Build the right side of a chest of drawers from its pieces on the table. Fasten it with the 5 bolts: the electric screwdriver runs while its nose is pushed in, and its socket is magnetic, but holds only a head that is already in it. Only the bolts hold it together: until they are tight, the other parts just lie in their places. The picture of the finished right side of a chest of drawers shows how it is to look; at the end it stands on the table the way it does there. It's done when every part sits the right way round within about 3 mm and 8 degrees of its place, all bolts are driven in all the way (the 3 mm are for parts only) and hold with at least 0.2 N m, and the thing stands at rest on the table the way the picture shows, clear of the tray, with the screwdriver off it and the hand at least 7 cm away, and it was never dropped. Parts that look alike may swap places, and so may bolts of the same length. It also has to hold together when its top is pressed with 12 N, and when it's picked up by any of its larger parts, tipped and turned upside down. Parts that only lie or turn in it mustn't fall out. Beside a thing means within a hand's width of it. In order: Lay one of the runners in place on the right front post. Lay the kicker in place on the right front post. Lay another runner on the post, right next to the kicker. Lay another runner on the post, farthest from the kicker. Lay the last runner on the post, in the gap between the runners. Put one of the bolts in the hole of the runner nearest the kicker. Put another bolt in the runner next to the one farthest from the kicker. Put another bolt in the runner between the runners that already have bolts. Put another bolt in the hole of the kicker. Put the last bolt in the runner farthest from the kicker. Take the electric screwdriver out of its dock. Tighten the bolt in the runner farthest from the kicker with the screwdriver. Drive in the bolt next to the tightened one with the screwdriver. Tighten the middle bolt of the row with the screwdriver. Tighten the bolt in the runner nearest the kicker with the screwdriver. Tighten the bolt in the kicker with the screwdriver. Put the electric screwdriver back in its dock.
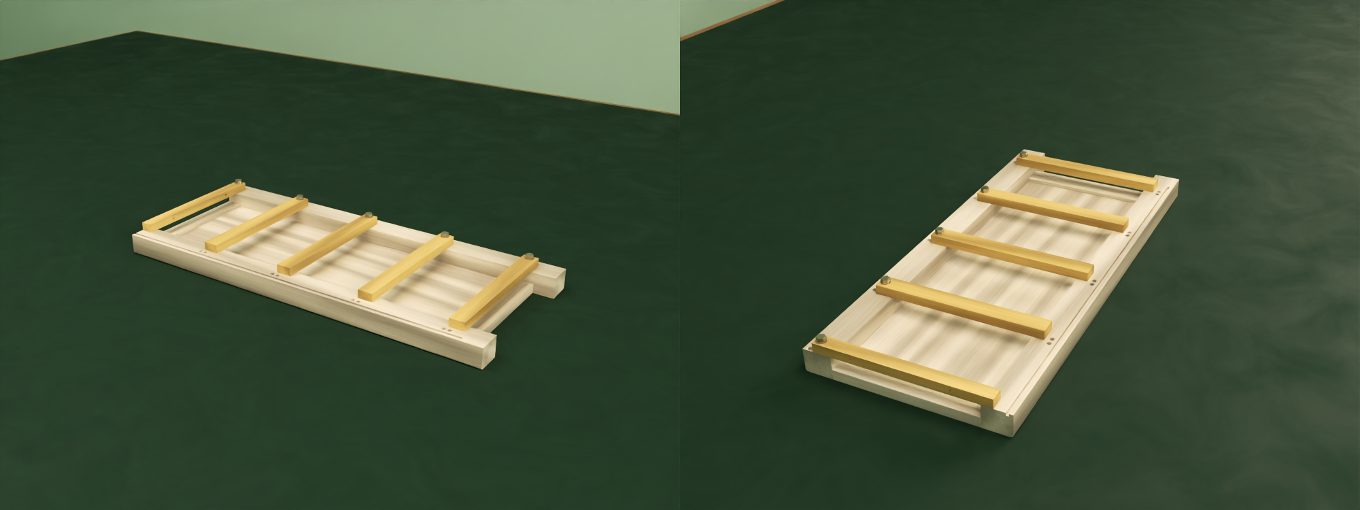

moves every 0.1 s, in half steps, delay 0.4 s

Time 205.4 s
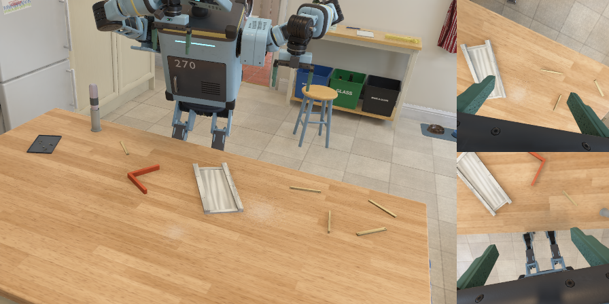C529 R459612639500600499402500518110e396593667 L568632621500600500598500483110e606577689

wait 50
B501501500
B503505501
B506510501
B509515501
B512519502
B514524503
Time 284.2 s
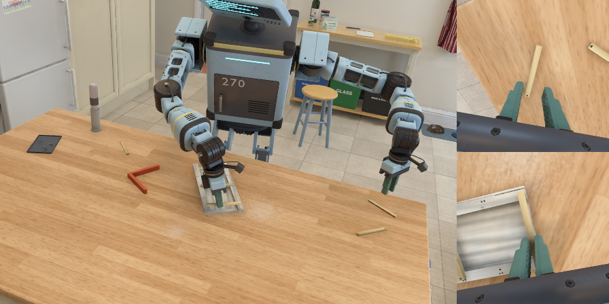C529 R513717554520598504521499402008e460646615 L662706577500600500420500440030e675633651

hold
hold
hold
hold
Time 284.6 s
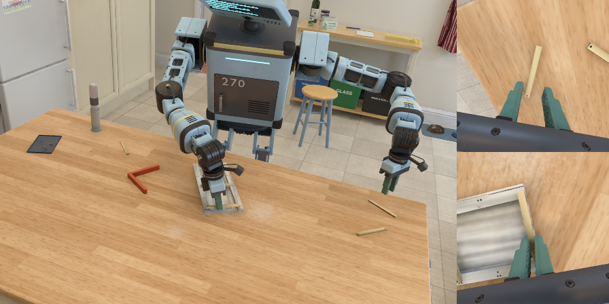C529 R513719554520598504521500402008e461648615 L662706577500600499420500440030e675633651

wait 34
R500502500
R500506500
R500508500
R500508500
R500506500
R500506500
R500506500
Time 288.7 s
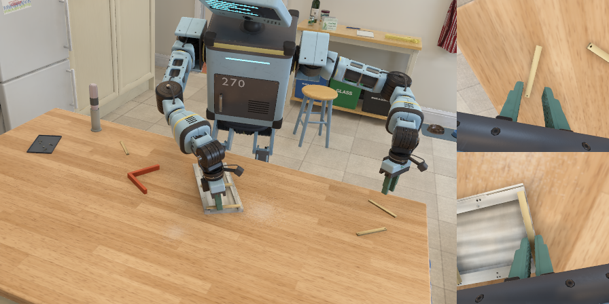C529 R513720554520598504521500402008e462648615 L662706577500600499420500440030e675633651

hold
hold
hold
hold
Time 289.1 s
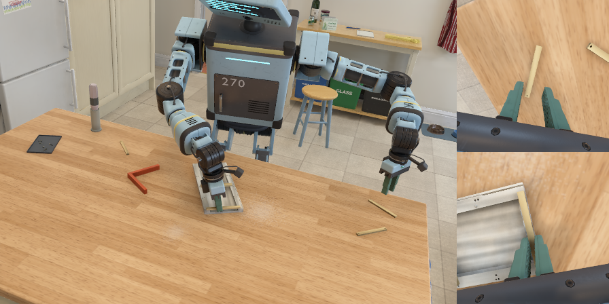C529 R513721554520598504521500402008e462649615 L662705577500600499420500440030e675633651

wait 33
R500504500502500501522
hold
hold
hold
R500500500
hold
hold
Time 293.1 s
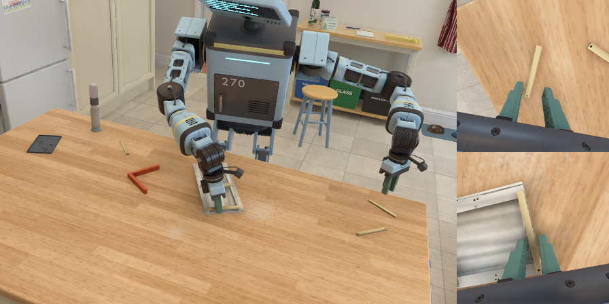C529 R513721554520598505521501402026e463649615 L662706577500600499420500440030e675633651

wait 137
R500496500e494490498 L500502500
R497480503500502500500 L500516500
R488462508499504502500 L500532500
R469446522501510503500 L499546502e495510491
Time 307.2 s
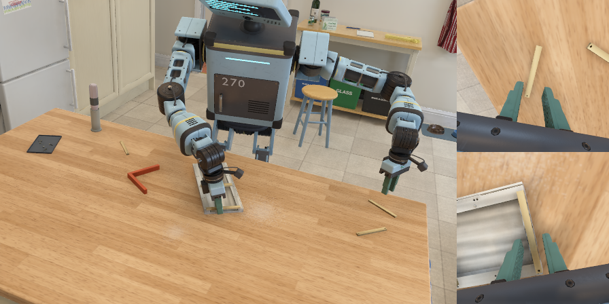C529 R513721554520598505521500402030e463649615 L662706577500600499420500440030e675633651

R448442535503518503500 L499552502
R430450546505522504500 L500544500
R420464555505526504500 L500534500
R414470559505528504500 L498516499
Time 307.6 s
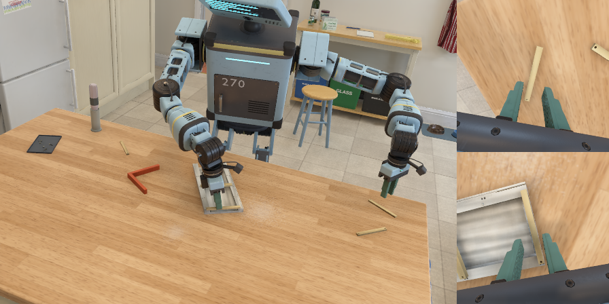C529 R511715556519598504518500402030e459646615 L662711577500600500420500440030e674634651

R413474561507528505500e407478545
R413478561507528505500
R413480561505528504500
R411478560504528506500
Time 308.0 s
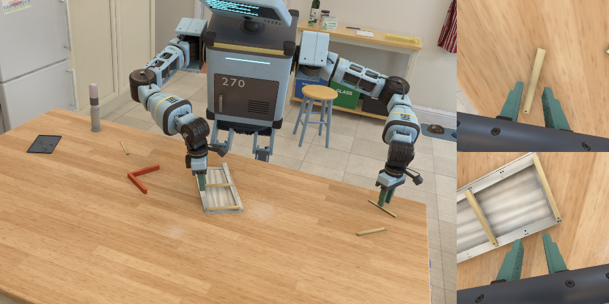C529 R493704568516599502497503400030e432639622 L662720577500600500420500440030e673638649

R414478559504528506500e431476564
R420478555505528504500
R427480549505524504500
R445486537503518503500
